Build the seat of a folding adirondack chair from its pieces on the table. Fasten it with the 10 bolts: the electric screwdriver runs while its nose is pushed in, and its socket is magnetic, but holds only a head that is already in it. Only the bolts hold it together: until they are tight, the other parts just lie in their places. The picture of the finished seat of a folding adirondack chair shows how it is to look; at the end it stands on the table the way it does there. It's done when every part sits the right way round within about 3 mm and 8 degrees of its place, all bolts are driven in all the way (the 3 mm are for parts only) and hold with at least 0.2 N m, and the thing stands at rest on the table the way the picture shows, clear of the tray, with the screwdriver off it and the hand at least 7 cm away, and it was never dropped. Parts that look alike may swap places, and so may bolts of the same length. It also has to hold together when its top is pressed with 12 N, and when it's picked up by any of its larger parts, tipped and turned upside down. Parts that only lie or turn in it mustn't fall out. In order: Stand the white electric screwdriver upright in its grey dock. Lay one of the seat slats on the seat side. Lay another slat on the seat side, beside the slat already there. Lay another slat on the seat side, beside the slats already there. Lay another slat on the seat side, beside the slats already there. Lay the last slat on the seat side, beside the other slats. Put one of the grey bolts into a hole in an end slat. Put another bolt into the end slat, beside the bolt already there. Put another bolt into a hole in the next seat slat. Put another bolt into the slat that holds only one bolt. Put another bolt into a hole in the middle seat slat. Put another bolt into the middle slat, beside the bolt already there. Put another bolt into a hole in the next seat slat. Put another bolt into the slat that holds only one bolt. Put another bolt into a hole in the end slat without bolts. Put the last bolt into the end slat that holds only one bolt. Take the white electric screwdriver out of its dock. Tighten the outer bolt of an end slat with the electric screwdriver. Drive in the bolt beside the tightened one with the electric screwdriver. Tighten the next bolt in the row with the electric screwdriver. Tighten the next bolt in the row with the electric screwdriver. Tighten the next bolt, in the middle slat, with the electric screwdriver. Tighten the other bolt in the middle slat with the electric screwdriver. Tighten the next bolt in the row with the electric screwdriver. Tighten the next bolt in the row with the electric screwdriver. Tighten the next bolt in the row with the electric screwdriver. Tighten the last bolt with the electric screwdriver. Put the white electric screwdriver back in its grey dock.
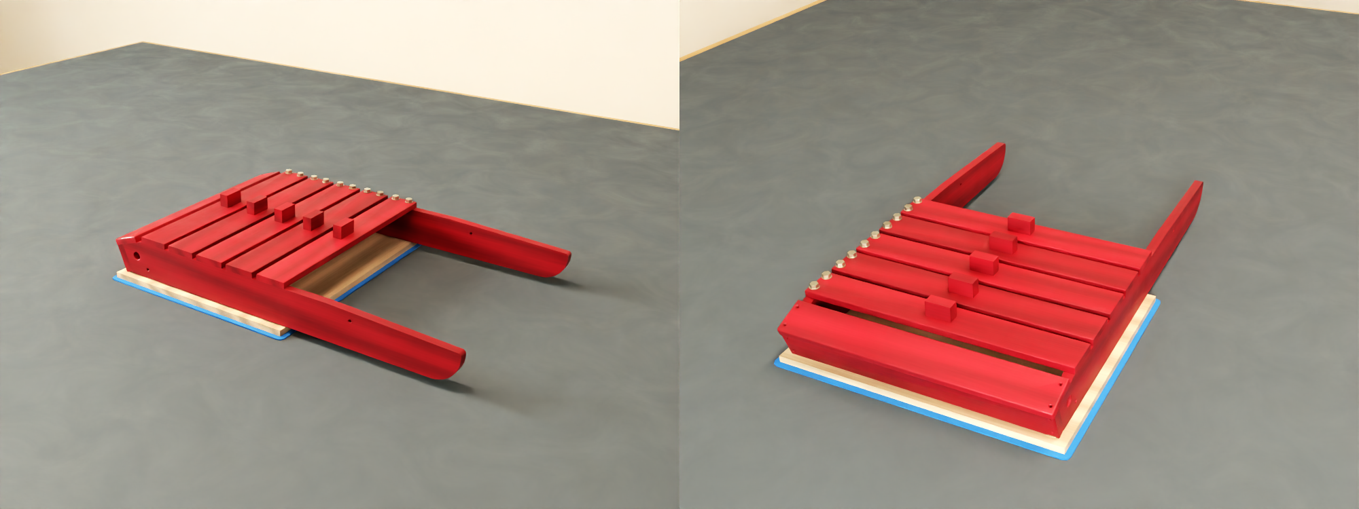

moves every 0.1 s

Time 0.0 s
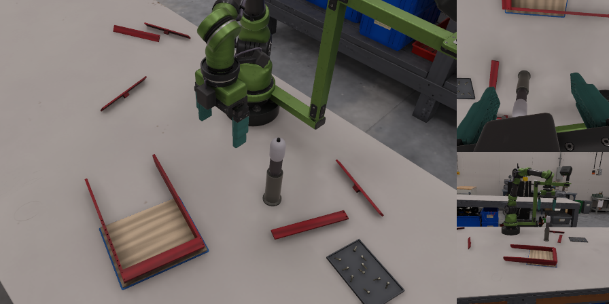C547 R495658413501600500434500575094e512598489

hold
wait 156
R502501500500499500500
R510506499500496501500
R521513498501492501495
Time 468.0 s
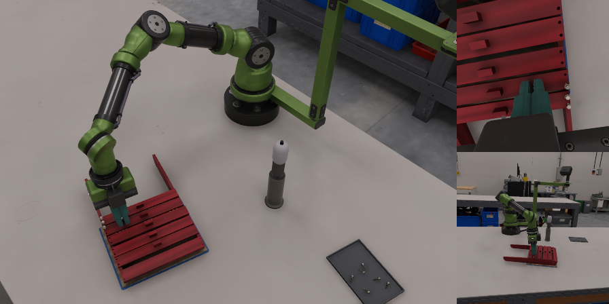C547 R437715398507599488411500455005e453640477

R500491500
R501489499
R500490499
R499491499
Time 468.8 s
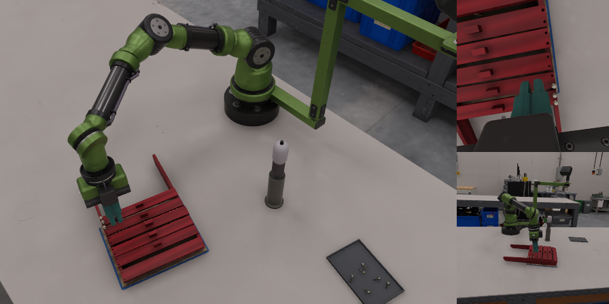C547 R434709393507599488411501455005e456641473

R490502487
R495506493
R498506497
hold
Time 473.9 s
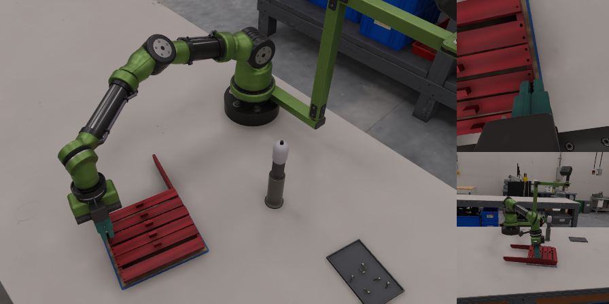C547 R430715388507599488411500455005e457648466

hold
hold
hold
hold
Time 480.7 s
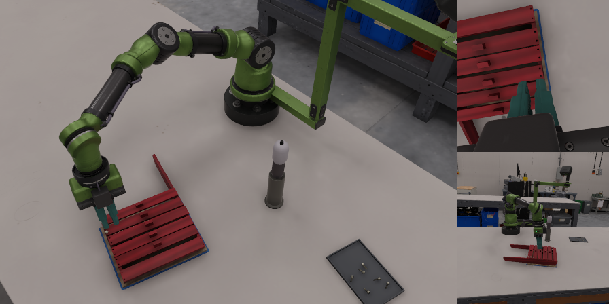C547 R435700387507599488411500455011e460641467

R514483499
R506492499
hold
hold
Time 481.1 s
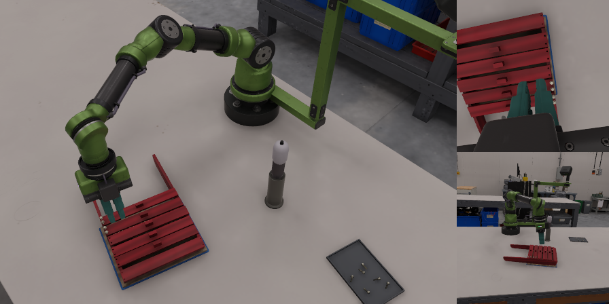C547 R439696387507599488411500455011e461638467

hold
hold
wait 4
Re507493497
Re512488495
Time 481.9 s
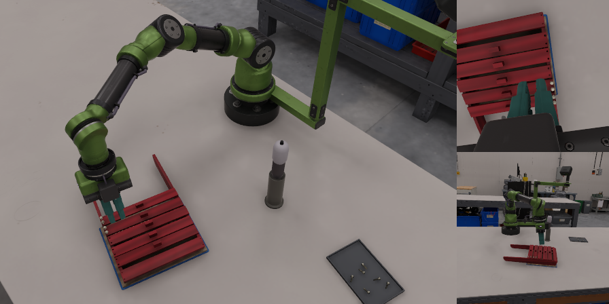C547 R439696387507599488411501455011e462637467

Re513488495
Re512490495
R501500500e512492494
Re513492494
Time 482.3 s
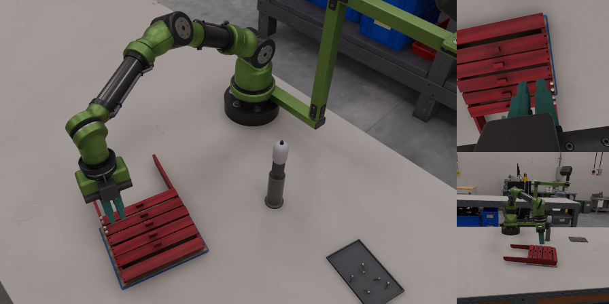C547 R439696387507599488411500455011e468632464

Re513493493
Re513494493
Re513496492
Re513496492
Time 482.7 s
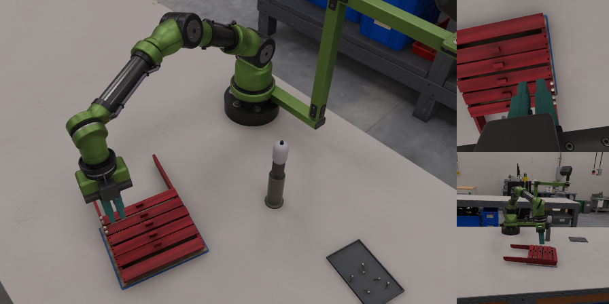C547 R439696387507599487411500455011e473630461

hold
hold
hold
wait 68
R507500498
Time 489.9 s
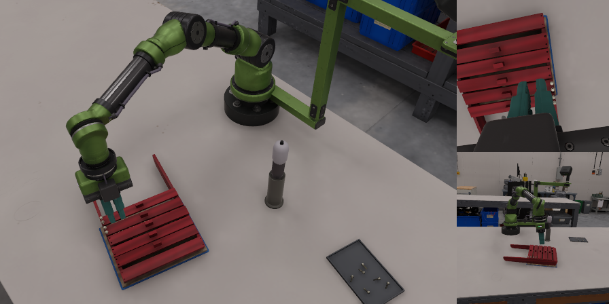C547 R439696387507599488411500455011e475629460

R517500496
R529501493499499501500
R539504491499498501500
R546506489498498501500
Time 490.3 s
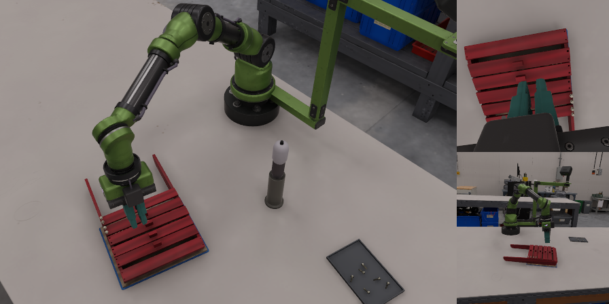C547 R453697384506599486412499453011e480625460

R549507487
R551507487498499500500
R552507489498498500500
R550506490498498500500
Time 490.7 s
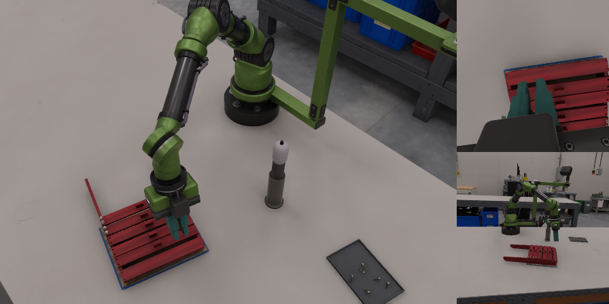C547 R475700378506598484413497451011e489620460

R549506489498498500500
R550505488498499499500
R551505488498499499500
R551507488498498499500
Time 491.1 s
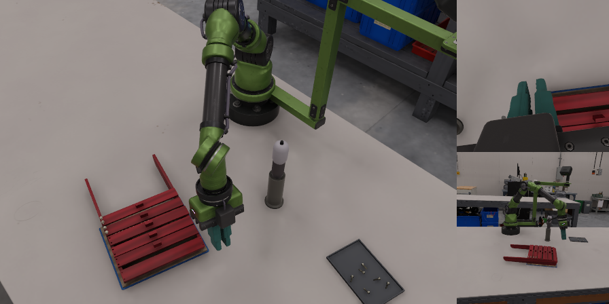C547 R497703373507598481414496450011e497619457

R551510487498498499500
R551511486497498499500
R551508486497498499500
R549506487498499498500
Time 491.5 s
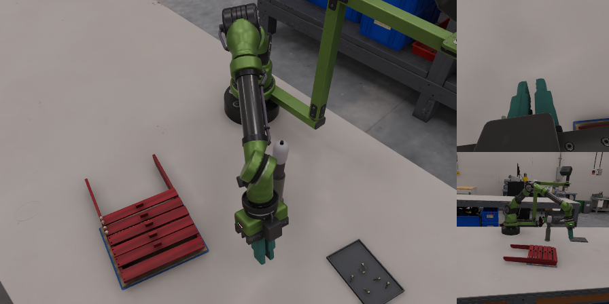C547 R519707367509597478415496447011e506621452

R548506486498499498500
R548506487498498498500
R550505489498498497500
R552505490498499497500
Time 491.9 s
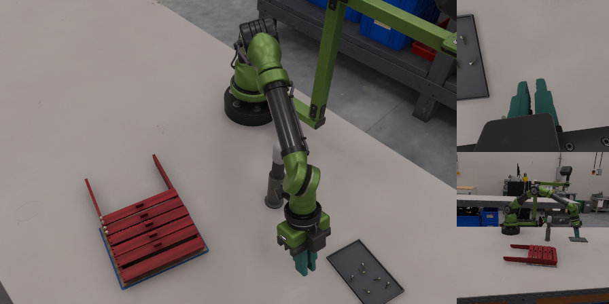C547 R540709362512596476416497446011e514626447

R555505489498499497500
R555505489498498497500
R553506490498498497500
R550508490498498497500e520523489
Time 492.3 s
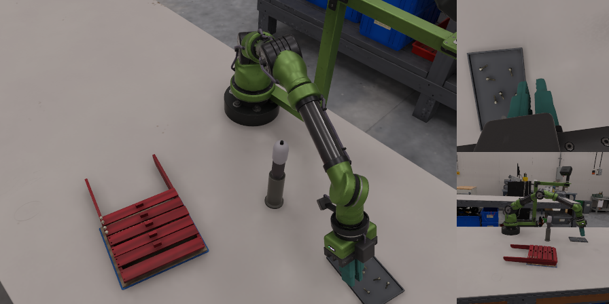C547 R564712358517595474417499444011e526634443

R546510491498498497500e514527488
R531514494
R513518497499500499500e502516493
R503513499
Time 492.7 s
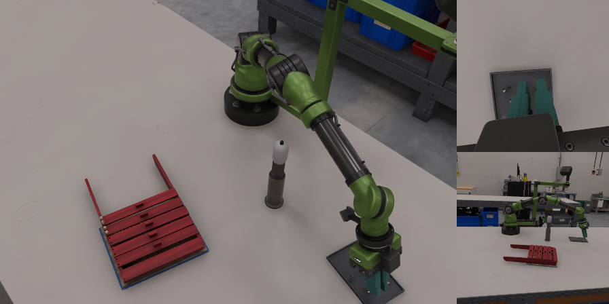C547 R574718355519594473418500443011e530644439

R500505499
R500501500500500499500
hold
hold
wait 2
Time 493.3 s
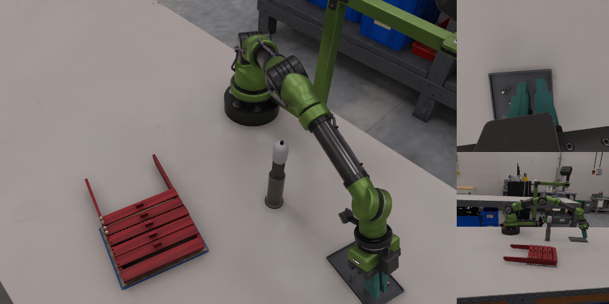C547 R574719355520594473418501443011e529644438

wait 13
R499503500500499500500
R498509501500498500500
R498512501500498500500
R498511501
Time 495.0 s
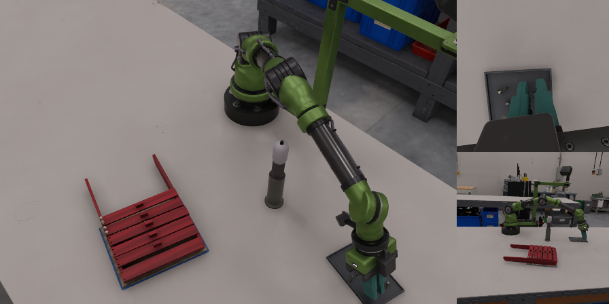C547 R574722356520594473419501441011e529645438

R499508500
R499506500
R500504500
hold
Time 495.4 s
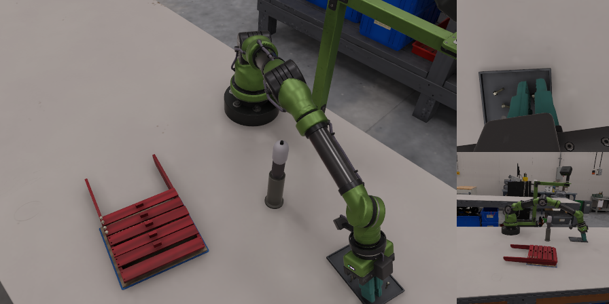C547 R573725356521594473419501441011e528646437

R500501500
R500500500500500500489
hold
R500500500
hold
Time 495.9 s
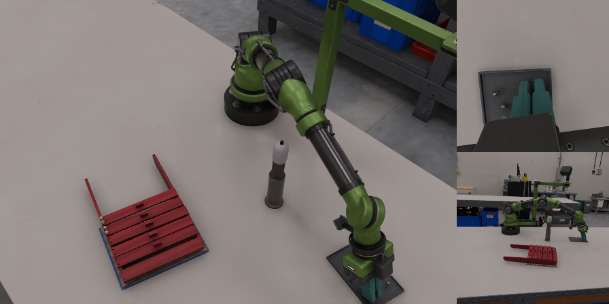C547 R573725356521594473419501441006e528647437

hold
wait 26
R499496500
R498486501
R492477503500501500500
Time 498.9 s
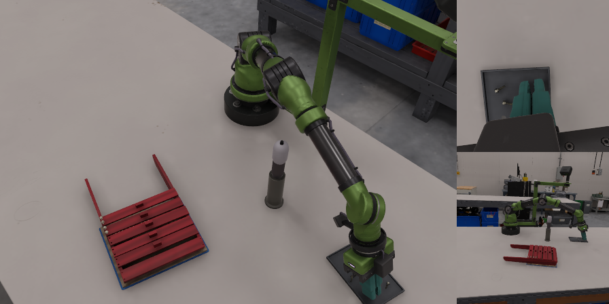C547 R573721356521594473419501441006e528645438

R479474506501506501500
R466474509501511501500
R459474512501513501500
R456474513501513502500
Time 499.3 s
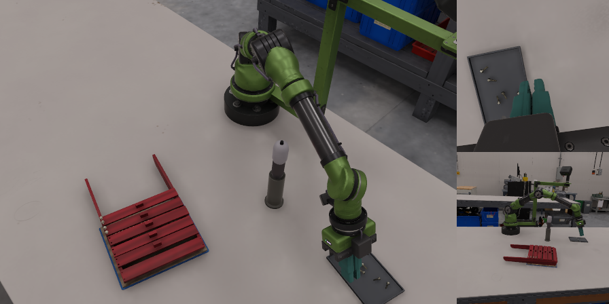C547 R558710360515594471411500455006e521632444

R454476513501514502500
R453479513501515501500
R452482514502516501500
R453484514502516501500
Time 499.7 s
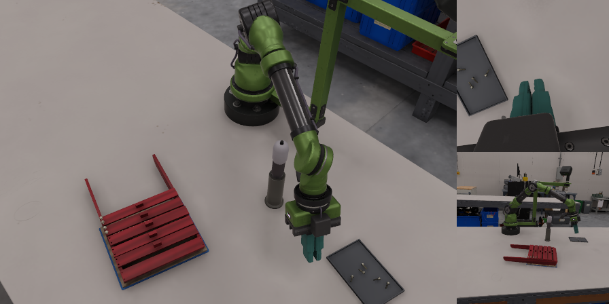C547 R538701366506595470403499476006e514620452

R454485513501516501500
R452487513501516501500
R451488513501516501500
R451490514500517501500
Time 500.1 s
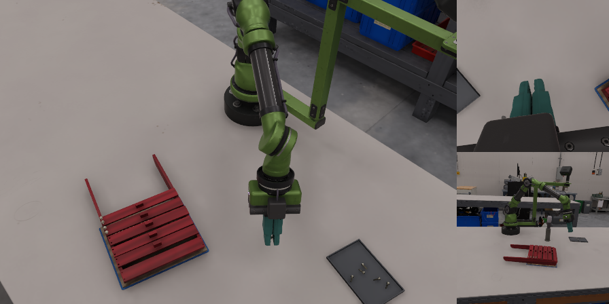C547 R517695372498595470400498500006e510613460

R452493516500517501500
R452495517500518501500
R450495516500518501500
R449496515500518500500
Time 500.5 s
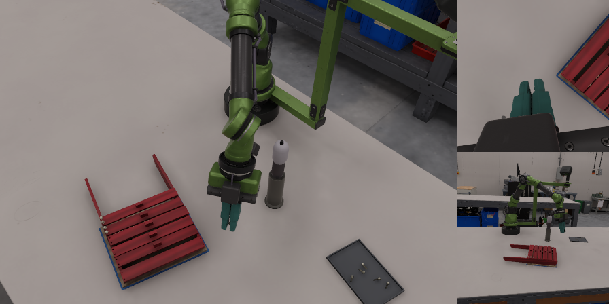C547 R496693379489595471404497526006e506609467

R449499515500518500500
R449500515500519501500
R449501515500519501500
R450503515499518500500
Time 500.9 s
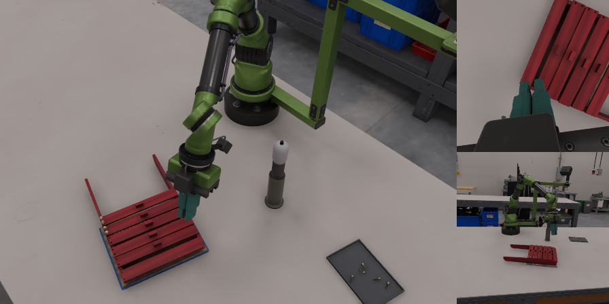C547 R473693386481595475415497552006e503608469

R451506515499518500500
R452509515499519500500
R452510515499519501500
R452513515498519501500
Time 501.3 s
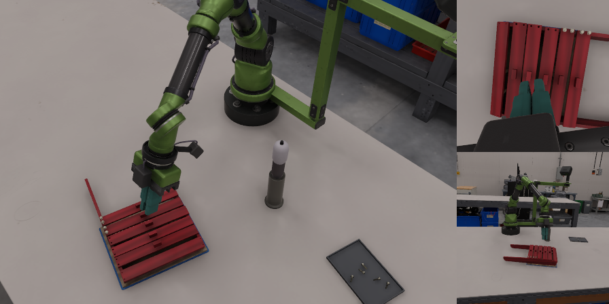C547 R453697392475595480433498574006e498610468

R453519515498518500500
R457523514498516500500
R463523511499514500500
R473520508499511500500
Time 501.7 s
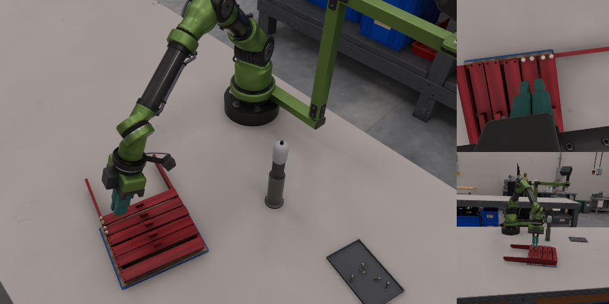C547 R435706398471594484452500588006e491615464

R488520504499506501500
R497517501
R501509500500500500500
R501502500
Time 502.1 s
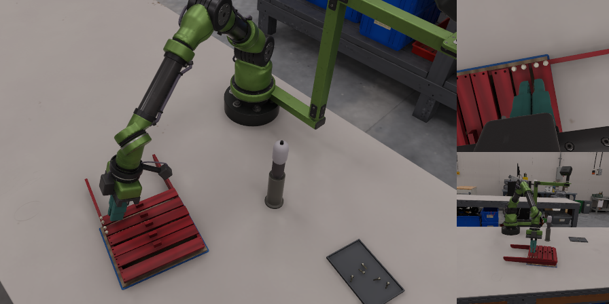C547 R433712398470594485455500589006e489618462

hold
hold
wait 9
R501500497
R505501489
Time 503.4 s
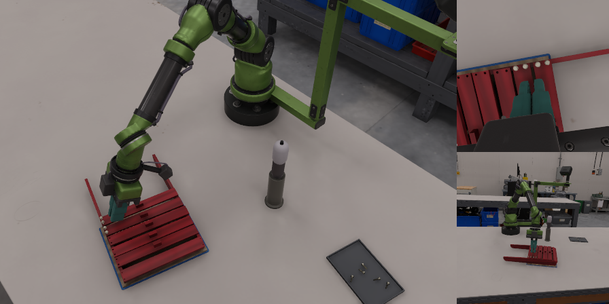C547 R434712397470594485455500589006e489618462

R508502483
R508505485
R505507491
R503507497
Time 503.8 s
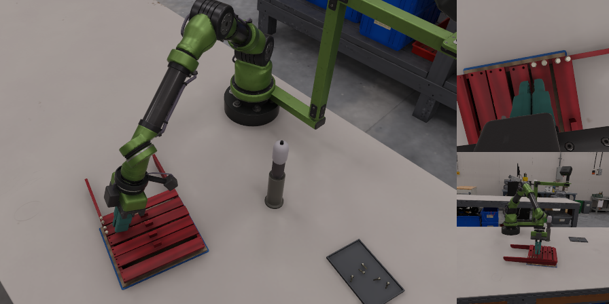C547 R437714392470594485455500589006e490621458

R500505500500500500515
R499503500500500500508
R499501500
hold
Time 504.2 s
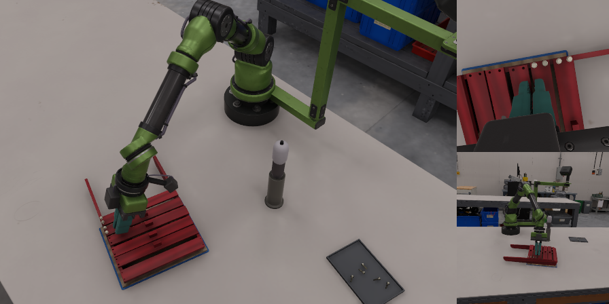C547 R437715392470594485455500589014e490622457

hold
hold
R501498500500499500500
R501494500500497500500
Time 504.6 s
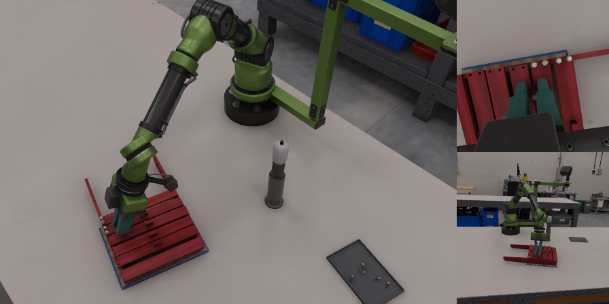C547 R437714392470594484454500589014e490621458

R501491499501492499500
R502494498503481499500
R502498498504471499500
R502499498505464498500
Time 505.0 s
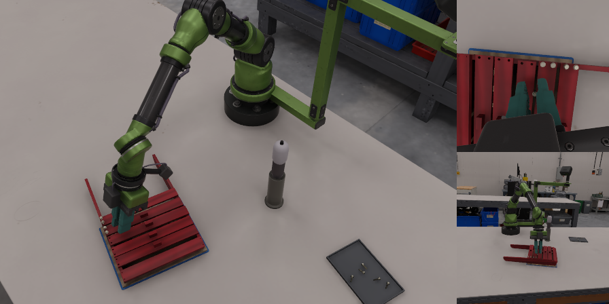C547 R437712391477595480428497569014e486620461

R503499498505461498500
R505501499506460498500
R505501499506460499500
R504500500506460498500
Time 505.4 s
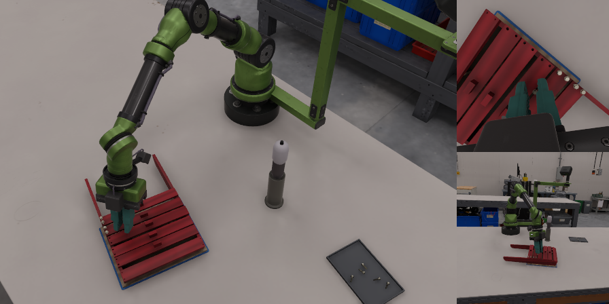C547 R439712391492598479401496516014e477623465

R503500501506460498500
R503500500505462498500
R503500500504467498500
R502500501503475499500
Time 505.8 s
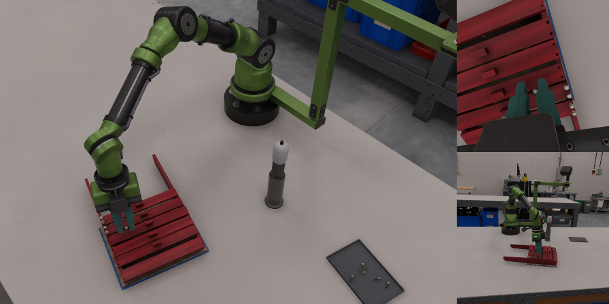C547 R440712391505599486406500465014e470629465

R501500501502483500500
R501500500501492500500
hold
hold
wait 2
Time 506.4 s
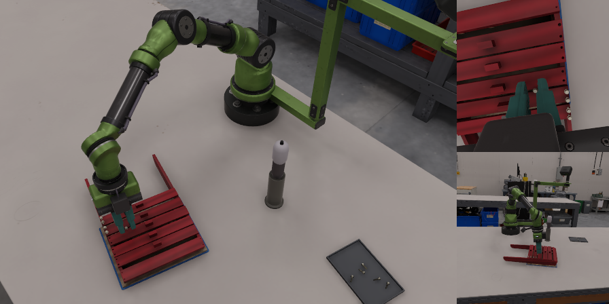C547 R441712391506599487411500455014e470630464

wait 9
R500501500
R500505500
R500508501
R500507501
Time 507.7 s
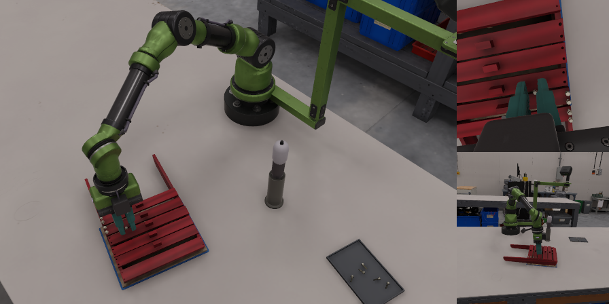C547 R441714391507599487411500455014e469631464

R499504500
R500503500
R500503499
hold
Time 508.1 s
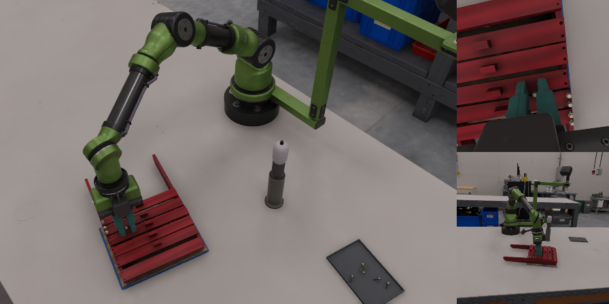C547 R441716391506599487411500455014e469631464

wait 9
R500500500500500500486
hold
hold
hold
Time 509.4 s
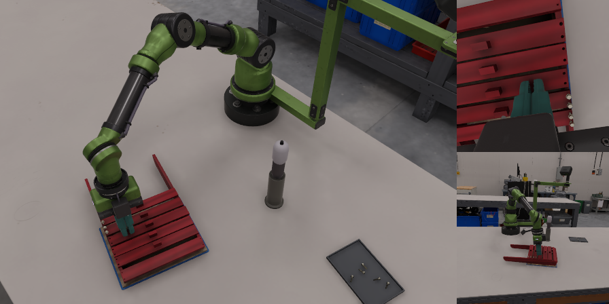C547 R441716391506599487411500455005e469632464

hold
hold
R501498500
R501495500
R501492500
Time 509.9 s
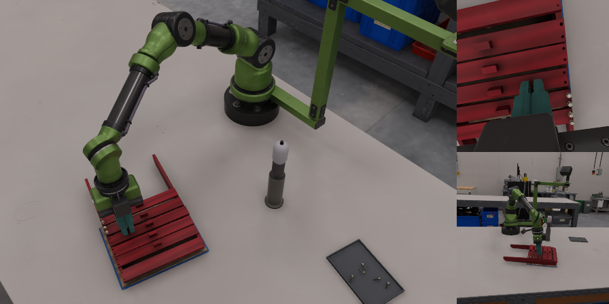C547 R441714391507599487411500455005e469631464

R500491499
R499490499
R499491499
R496492497
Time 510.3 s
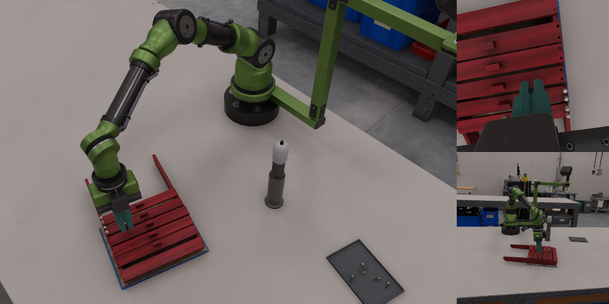C547 R441710391506599487411500455005e470630464

R491495494
R487498490
R485499486
R486501486
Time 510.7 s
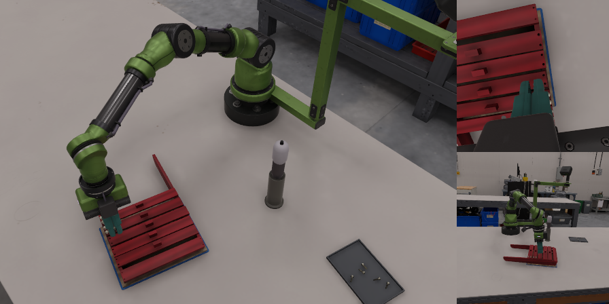C547 R435709386507599487411500455005e469636460

R491504491
R495506496
hold
hold
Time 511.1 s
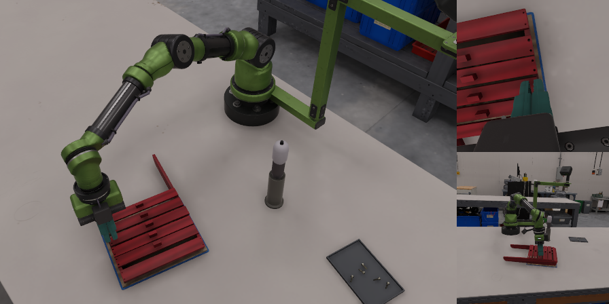C547 R433711384506599487411500455005e468641458

hold
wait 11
R500500500501500500500
R498502500504500501500
R497503500505500502500
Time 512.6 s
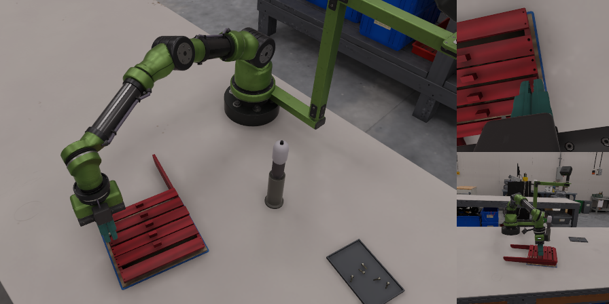C547 R433711384506599490411501455005e469642456

R498502500503500502500
R500501500501500501500
R500501500
R500502500
